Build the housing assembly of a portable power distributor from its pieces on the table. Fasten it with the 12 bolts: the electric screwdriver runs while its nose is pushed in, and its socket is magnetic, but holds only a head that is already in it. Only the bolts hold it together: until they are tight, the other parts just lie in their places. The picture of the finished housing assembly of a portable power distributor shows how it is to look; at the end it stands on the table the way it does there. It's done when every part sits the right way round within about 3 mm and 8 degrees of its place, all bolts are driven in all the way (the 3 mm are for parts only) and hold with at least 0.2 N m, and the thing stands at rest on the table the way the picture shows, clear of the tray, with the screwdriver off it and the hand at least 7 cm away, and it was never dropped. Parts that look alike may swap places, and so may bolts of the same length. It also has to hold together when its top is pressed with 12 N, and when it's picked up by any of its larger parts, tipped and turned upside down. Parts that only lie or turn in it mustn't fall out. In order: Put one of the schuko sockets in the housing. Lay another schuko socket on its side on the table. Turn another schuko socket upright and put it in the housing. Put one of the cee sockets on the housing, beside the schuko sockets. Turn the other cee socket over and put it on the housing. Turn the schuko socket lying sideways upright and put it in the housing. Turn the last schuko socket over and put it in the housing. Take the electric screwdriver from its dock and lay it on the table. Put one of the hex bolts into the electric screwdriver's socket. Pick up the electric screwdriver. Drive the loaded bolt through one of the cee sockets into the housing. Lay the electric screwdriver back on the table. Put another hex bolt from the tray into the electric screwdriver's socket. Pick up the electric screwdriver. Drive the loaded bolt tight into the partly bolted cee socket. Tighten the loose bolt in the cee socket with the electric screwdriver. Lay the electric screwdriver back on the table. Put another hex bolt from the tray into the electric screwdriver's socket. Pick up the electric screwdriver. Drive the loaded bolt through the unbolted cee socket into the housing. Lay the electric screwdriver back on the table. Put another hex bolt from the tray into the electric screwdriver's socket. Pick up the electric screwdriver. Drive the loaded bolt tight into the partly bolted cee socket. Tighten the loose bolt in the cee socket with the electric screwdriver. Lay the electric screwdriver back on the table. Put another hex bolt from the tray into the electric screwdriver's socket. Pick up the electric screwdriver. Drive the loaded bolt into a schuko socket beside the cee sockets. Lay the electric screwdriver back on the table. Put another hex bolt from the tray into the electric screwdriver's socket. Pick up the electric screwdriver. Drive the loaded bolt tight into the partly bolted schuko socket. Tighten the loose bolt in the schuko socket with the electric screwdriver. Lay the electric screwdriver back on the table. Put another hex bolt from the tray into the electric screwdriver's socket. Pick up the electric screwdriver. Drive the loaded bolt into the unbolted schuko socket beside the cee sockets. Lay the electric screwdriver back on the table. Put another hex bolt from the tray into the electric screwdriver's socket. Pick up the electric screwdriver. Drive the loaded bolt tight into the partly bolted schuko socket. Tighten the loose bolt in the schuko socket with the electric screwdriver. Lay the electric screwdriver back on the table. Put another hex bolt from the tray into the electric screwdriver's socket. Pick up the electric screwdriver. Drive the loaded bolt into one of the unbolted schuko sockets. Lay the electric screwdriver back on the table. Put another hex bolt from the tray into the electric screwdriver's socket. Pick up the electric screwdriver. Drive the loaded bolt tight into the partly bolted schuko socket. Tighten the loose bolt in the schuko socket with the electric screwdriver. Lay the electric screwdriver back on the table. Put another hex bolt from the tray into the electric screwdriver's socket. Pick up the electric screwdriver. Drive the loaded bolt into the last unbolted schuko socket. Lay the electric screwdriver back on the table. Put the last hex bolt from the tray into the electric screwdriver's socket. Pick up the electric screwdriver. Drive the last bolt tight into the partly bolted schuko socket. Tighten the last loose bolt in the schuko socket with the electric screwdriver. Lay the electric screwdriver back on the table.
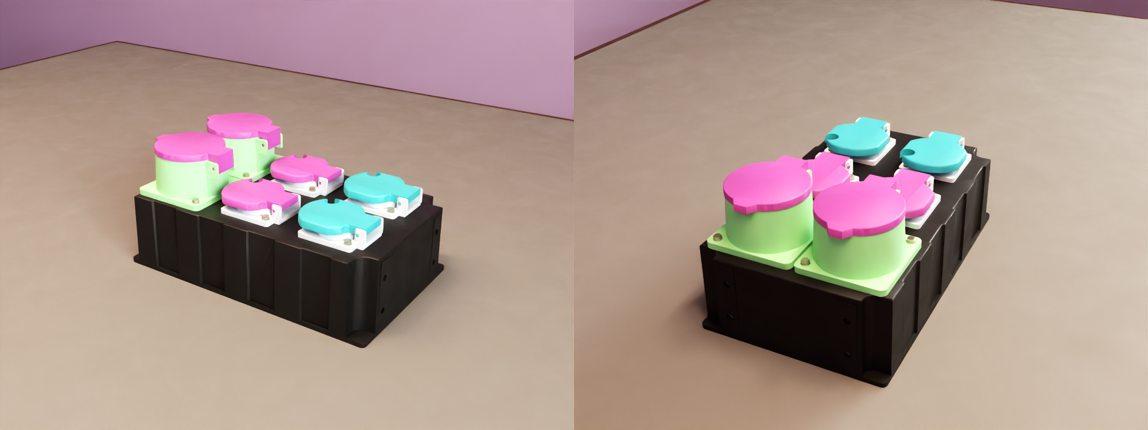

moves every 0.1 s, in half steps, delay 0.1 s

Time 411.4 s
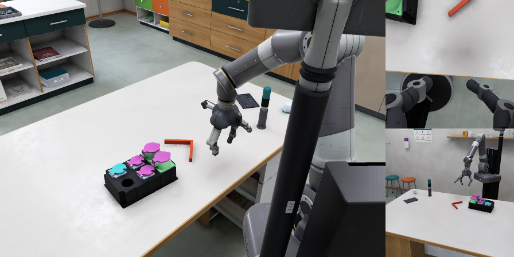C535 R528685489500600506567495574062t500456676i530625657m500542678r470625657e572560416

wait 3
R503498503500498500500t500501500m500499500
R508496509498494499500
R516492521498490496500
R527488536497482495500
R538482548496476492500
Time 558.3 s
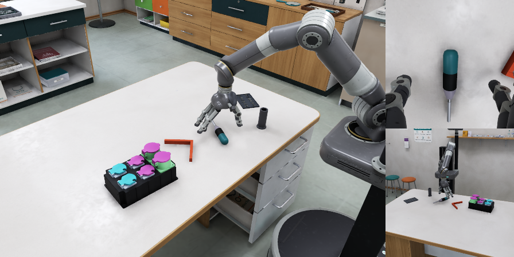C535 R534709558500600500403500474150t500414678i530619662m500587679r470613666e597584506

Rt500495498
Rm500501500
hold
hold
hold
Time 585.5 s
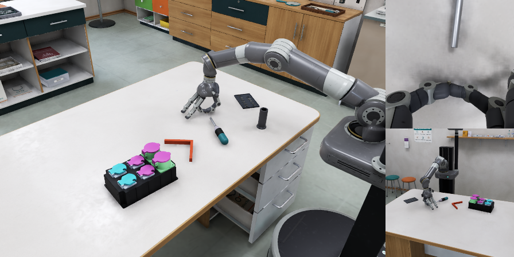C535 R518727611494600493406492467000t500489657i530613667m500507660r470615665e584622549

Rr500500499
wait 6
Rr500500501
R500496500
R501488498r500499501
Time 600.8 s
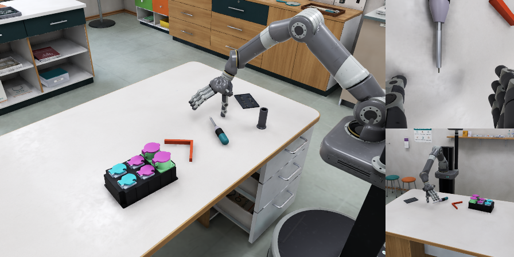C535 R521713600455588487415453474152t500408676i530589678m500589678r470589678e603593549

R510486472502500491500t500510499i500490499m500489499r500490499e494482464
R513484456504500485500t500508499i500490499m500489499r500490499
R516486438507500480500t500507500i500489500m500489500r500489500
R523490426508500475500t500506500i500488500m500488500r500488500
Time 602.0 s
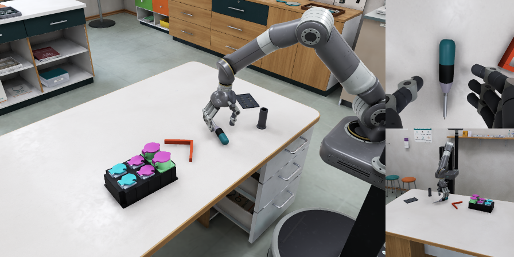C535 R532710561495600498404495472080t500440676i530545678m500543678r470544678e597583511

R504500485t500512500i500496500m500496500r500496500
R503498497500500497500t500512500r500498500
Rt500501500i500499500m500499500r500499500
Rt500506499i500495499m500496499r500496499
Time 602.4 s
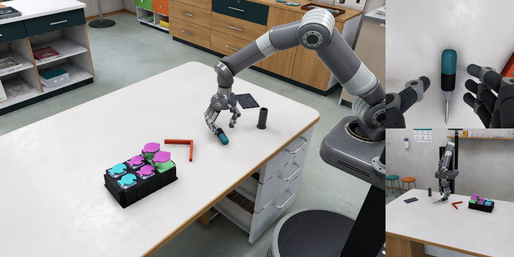C535 R534710557500600500404500472062t500453676i530539678m500538678r470538678e597583508

Rt500514497i500491498m500491498r500491498
Rt500523495i500487498m500487498r500487498
Rt500520495i500491498m500491498r500491498
Rt500495502i500507501m500507501r500507501
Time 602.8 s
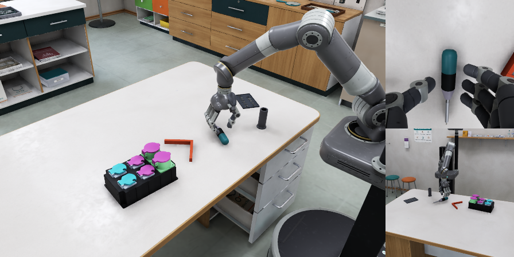C535 R534710557500600500404500472036t500469673i530529676m500528676r470528676e597584508

Ri500510502m500511502r500511502
hold
Rm500504501r500504501
hold
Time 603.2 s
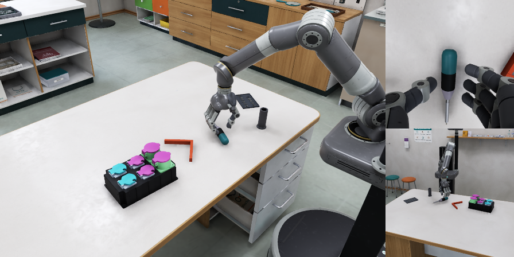C535 R534710557500600500404500472050t500463675i530536678m500537678r470537678e597584508

Ri500501500
R500504500
R500512503
R502522504
R504532501t500499500
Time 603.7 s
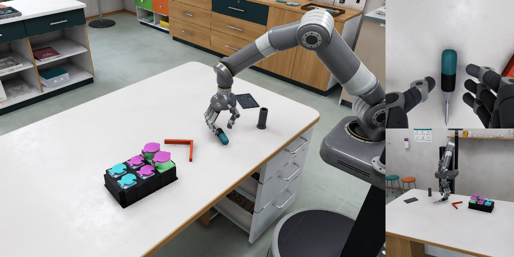C535 R534711557500600500404500472053t500461676i530537678m500538678r470538678e596584508

R504540498
R501542498
R500534500
R500522500
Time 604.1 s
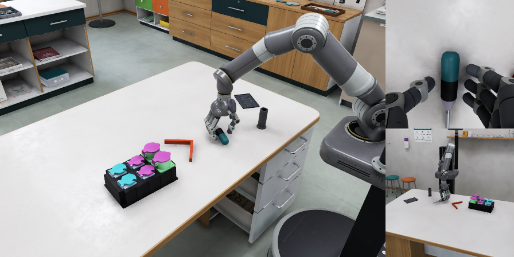C535 R534720558500600500404500472054t500460676i530537678m500538678r470538678e592588510

R500512500
hold
hold
Rt500503500i500497500m500497500r500497500
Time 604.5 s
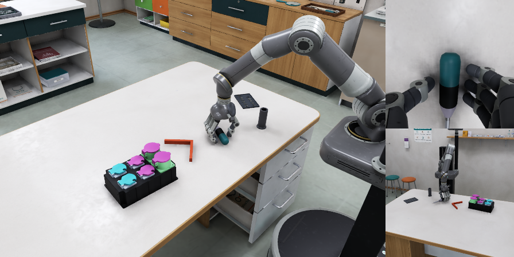C535 R534723557500600500404500472054t500460676i530537678m500538678r470538678e592589510

Rt500505500i500495500m500495500r500495500
Rm500495500r500495500
Rt500505500i500495500m500495500r500495500
Rt500505500i500495500m500495500r500495500
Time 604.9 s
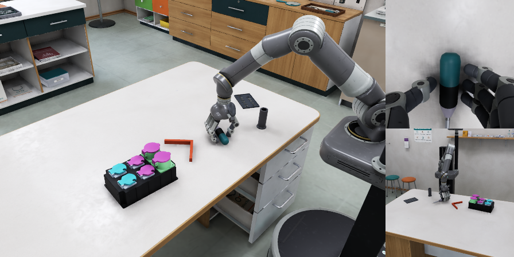C535 R534723557500600500404500472046t500464676i530533678m500533678r470533678e592589510

Rt500505500i500495500m500495500r500495500
Rt500505500i500495500m500495500r500495500
Rt500504500i500495500m500495500r500495500
Rt500504500i500495500m500495500r500495500
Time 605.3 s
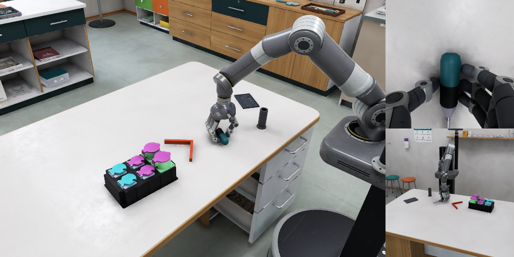C535 R534723557500600500404500472035t500470676i530527678m500528678r470528678e592589510

Rt500503499i500499499m500499499r500498499
Rt500513496i500495498m500494498r500494498
Rt500522492i500490497m500489497r500489497
Rt500525490i500487496m500487496r500487496
Ri500486496m500486496r500485496
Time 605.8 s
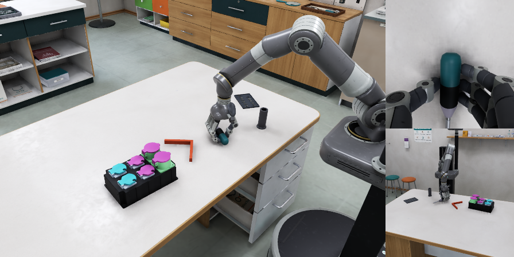C535 R534723557500600500404500472030t500473675i530526678m500526678r470526678e592589510

Rm500485496
Rr500485495
Ri500486496
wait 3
Rt500523491
hold
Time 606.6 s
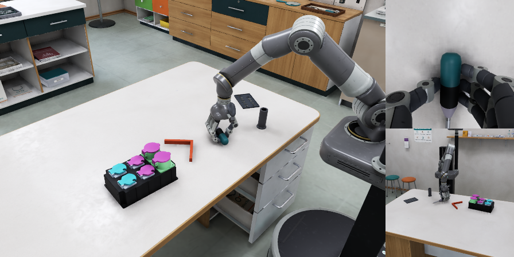C535 R534723557500600500404500471030t500473675i530526678m500526678r470526678e592589510

hold
hold
hold
hold
Rm500485495
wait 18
Rr500485495
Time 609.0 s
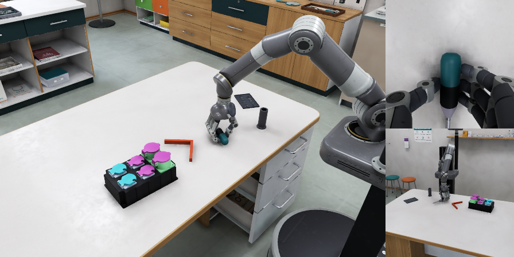C535 R534723557500600500404500471030t500473675i530526678m500526678r470526678e592589510

Rt500523492
hold
hold
Rt500523491
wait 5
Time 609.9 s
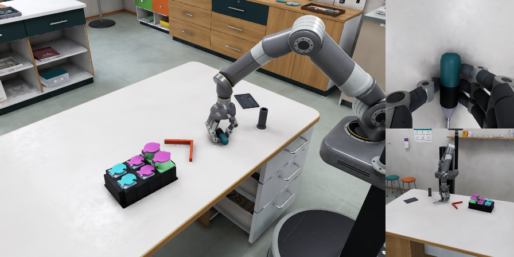C535 R534723557500600500404500471030t500473675i530526678m500526678r470526678e592589510

hold
hold
hold
hold
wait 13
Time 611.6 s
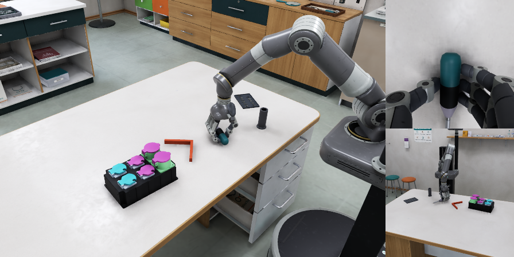C535 R534723557500600500404500471030t500473675i530526678m500526678r470526678e592589510

hold
hold
hold
hold
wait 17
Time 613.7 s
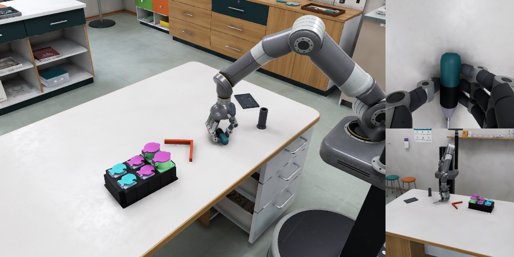C535 R534723557500600500404500471030t500473675i530526678m500526678r470526678e592589510

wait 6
Rt500523492
hold
hold
hold
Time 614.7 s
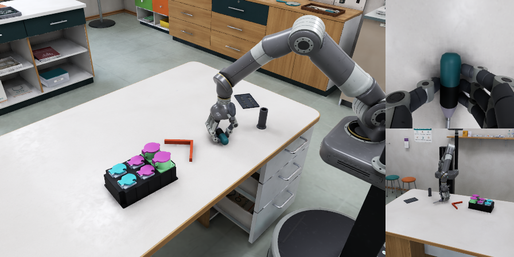C535 R534723557500600500404500471030t500473675i530525678m500526678r470526678e592589510

hold
hold
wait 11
R500492500
R498484499497500500500
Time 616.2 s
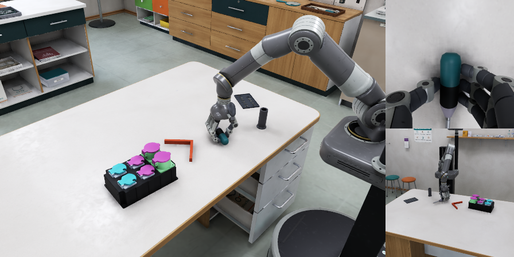C535 R534723557500600500404500472030t500473675i530525678m500526678r470526678e592589510

R492468491493504499500
R487450484488510498500t500523491
R478436474481518497500e507490504
R469430466473524495500
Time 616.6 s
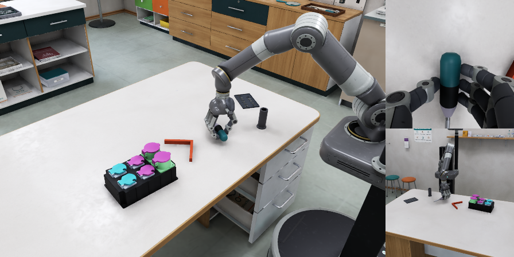C535 R531713554501600490402499479030t500472675i530525678m500525678r470526678e594587511

R462430458468526494500
R462434455464530496500
R462434452462532499500
R463434451462532502500
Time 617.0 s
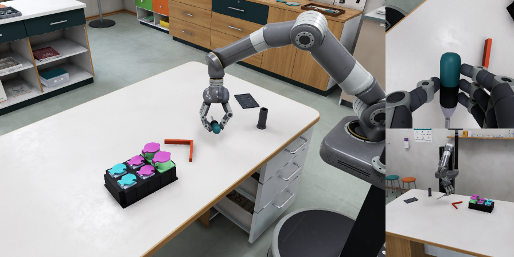C535 R524700545500595469400499498030t500472675i530525678m500525678r470526678e594587515

R464434449463532503500
R463434448462530505500
R461438449461530509500e509492511
R459440450463532510500
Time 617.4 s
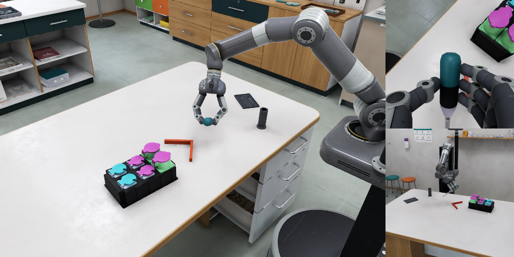C535 R515686533487583445402499522030t500472675i530525678m500525678r470526678e596585520

R460438448464532512500
R461436447464532515500
R465436445465532517500
R467436443466532519500
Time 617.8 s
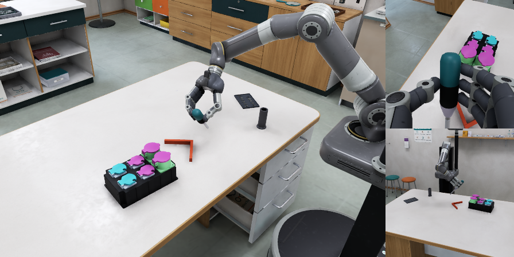C535 R506672521465563431410499544030t500472675i530525678m500525678r470526678e600582519

R464438444468532520500
R462442445468534523500
R462450442468534528500
R462460439470534530500e520484488
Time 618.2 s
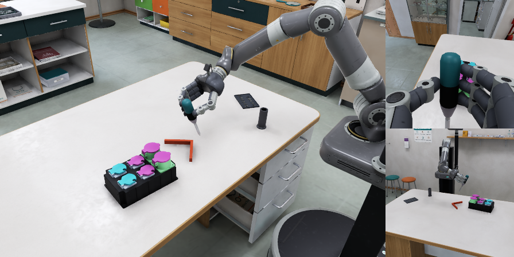C535 R496657507436534431426499567030t500472675i530525678m500525678r470525678e608574515

R462476439473534529500
R464492444476534529500
R471506450479530525500
R478514461485522518500
